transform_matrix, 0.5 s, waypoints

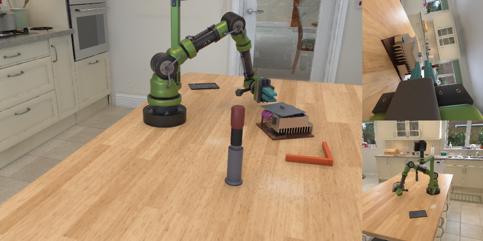R 391 135 93, 50 -87 0, 0 0 100, 12. Camera 464 -1164 485, -30 88 -36, 95 32 0
matrix: 0.868 -0.002 0.496 0.391 0.496 -0.004 -0.868 0.135 0.003 1.000 -0.002 0.093; gripper: 0.012

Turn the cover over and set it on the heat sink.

matrix: 0.962 0.073 0.264 0.394 0.273 -0.168 -0.947 0.120 -0.025 0.983 -0.182 0.125; gripper: 0.022
